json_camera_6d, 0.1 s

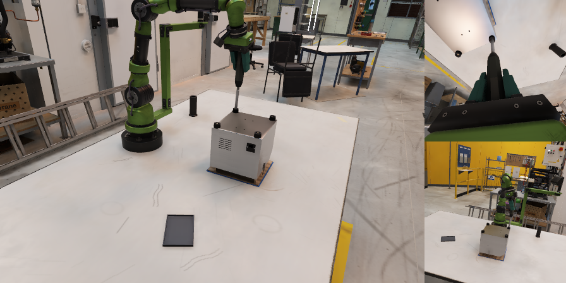R 106 -272 1030, 17 72 67, -79 -31 53, 33. Camera 563, 5 -89 -45
{"arm": {"position": [0.106, -0.272, 1.030], "rotation": [-0.587, 0.622, -0.519, -0.792, -0.306, 0.528], "gripper": 0.033}}

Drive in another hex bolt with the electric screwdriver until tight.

{"arm": {"position": [0.106, -0.273, 1.029], "rotation": [-0.587, 0.621, -0.519, -0.792, -0.306, 0.529], "gripper": 0.000}}
